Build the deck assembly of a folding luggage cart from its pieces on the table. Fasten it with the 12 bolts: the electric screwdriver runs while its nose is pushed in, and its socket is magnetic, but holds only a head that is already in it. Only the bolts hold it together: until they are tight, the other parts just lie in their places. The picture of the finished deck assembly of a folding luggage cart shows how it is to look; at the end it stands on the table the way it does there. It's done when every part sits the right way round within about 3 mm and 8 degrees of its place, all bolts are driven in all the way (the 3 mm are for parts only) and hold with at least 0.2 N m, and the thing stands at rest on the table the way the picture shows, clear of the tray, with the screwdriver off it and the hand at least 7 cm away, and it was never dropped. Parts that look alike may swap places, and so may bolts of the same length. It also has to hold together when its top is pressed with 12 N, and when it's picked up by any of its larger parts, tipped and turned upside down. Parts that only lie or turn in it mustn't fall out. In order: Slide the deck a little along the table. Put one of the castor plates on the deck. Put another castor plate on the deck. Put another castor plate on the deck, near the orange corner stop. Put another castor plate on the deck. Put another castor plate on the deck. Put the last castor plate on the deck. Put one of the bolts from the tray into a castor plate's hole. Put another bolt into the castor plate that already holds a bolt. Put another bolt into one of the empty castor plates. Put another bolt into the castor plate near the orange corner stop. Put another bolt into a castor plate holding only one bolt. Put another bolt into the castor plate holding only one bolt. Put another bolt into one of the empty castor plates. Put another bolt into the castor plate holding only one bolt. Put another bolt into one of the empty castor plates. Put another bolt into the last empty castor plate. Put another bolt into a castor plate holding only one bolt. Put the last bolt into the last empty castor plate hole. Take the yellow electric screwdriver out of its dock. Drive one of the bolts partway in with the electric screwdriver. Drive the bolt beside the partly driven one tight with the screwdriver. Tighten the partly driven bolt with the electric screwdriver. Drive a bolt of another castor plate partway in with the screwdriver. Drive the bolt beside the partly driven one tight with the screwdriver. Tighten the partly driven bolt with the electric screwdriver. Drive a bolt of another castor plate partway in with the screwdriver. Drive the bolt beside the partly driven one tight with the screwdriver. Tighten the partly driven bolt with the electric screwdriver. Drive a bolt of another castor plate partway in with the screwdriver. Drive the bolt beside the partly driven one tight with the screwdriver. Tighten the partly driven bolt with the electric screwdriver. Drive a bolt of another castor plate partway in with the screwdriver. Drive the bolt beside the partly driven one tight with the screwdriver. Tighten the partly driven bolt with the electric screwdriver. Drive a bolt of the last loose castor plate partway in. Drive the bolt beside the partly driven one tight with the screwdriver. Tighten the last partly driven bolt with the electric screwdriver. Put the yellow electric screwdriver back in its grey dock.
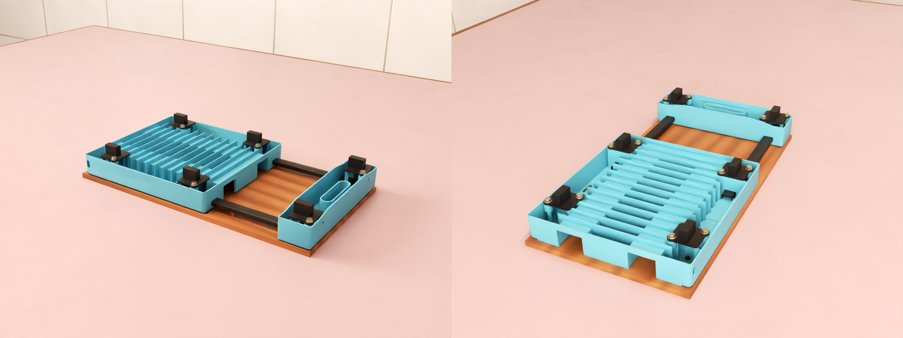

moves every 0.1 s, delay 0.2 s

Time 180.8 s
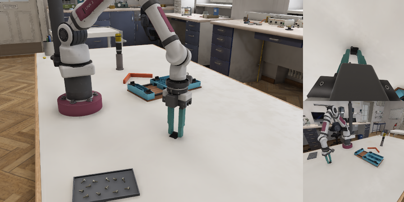C521 R519600439500600501419499558024

R500500500500500500497
hold
R500500500500500500497
hold
R500500500500500500497
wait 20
R500498501
R500488504500499500500
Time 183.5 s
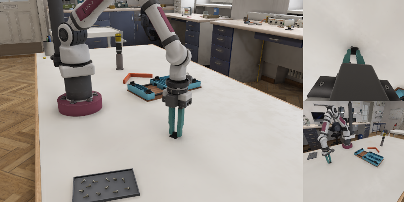C521 R519600439500600501419499558017

R501479511500496500500
R504481528500491500500
R506488545500487500500
R506493554500485500500
R506494556501484501500
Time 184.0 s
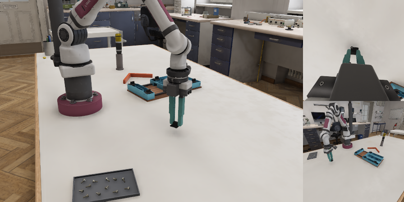C521 R520593447500600501414500551017

R506494557501483501500
R506495557501483500500
R506495557501484500500
R506495557502484500500
R506495557502484500500
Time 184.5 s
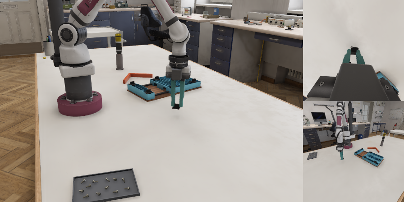C521 R523590476500600500403500524017

R506496558502485500500
R507496558501485500500
R507496558501485501500
R507497558502485501500
R507498558502486500500
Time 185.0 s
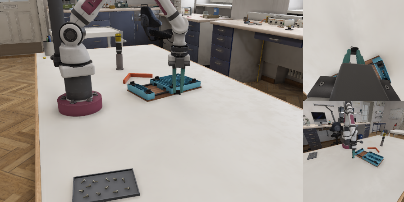C521 R526587506500600500400500497017

R507499558502486500500
R507499558501486500500
R508499558501487500500
R508500558502487499500
R508501558502487499500
